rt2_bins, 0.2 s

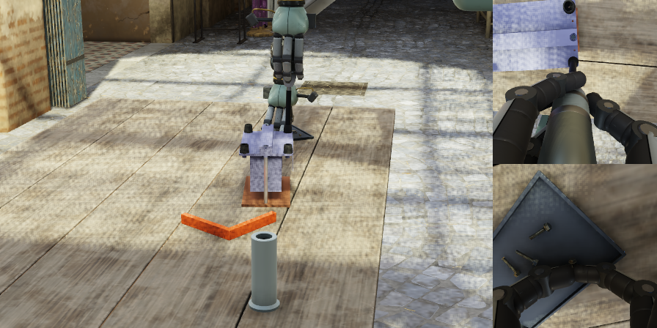R 516 -444 5, 1 4 -100, 17 98 4, 0, tips 0 -8 128, 23 94 136, 0 5 130, -23 90 139. L 446 -79 246, 1 2 -100, 0 -100 -2, 24, tips 0 18 144, 23 1 145, 0 -24 146, -23 3 143. Camera 193 1647 568, 19 -94 -29, -98 -20 -1

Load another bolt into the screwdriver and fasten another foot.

0 128 128 128 128 128 128 255 128 128 128 128 128 128 128 128 128 128 128 128 128 128 128 128 128 128 237 128 128 128 128 128 128 128 128 128 128 128 128
